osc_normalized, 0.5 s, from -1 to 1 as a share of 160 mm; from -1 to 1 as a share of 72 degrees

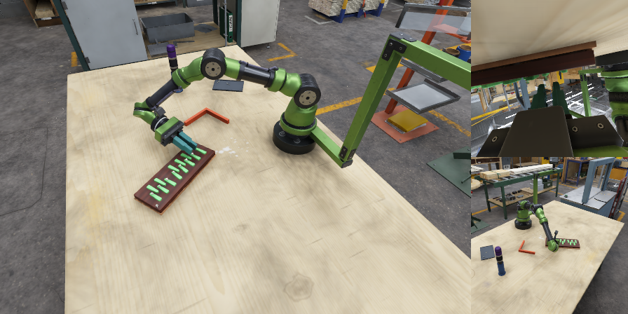R 394 -55 820, -52 79 -33, -83 -55 0, 15. Camera 520 583 1430, -29 -63 -72, -91 41 1

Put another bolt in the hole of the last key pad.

[-0.199, -0.322, 0.194, -0.133, -0.048, -0.358, 0.74]
